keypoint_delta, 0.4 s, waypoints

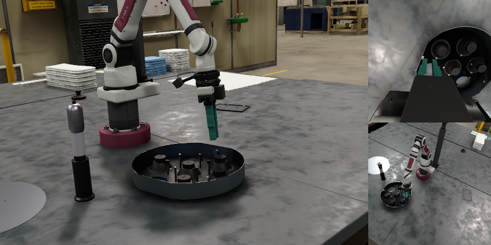R 66 346 1105, 9 100 -5, -32 -2 -95, 12. Camera 435, -1 27 96, 100 5 0

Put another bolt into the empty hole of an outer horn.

R534507644483500511510500508
